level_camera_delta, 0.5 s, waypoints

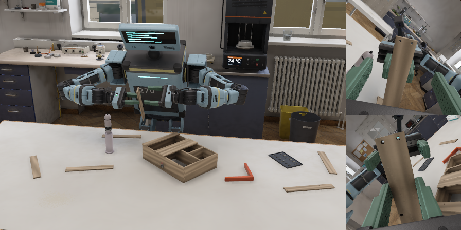R -173 601 1750, 99 0 -16, -14 51 -85, 33. L -117 572 1727, -99 0 16, 14 -50 86, 84. Base. Camera 1643, 0 37 93, 100 -1 0

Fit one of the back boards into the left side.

R500500500500500500467 L477501500501500500442
